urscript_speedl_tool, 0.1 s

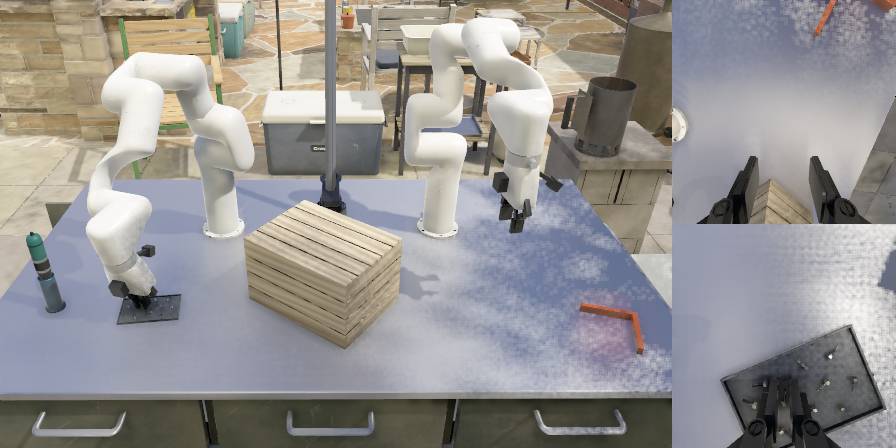R -488 944 1142, 7 97 25, 96 0 -27, 12. L 419 727 1183, 0 100 0, 18 0 -98, 50. Camera 976, 0 53 85, 100 0 0

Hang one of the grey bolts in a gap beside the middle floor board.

speedl(in_tool([0.000, 0.000, 0.000, 0.00, 0.00, 0.00]), a=5) # right
rq_move(239) # right
speedl(in_tool([0.000, 0.000, 0.000, 0.00, 0.00, 0.00]), a=5) # left
rq_move(111) # left
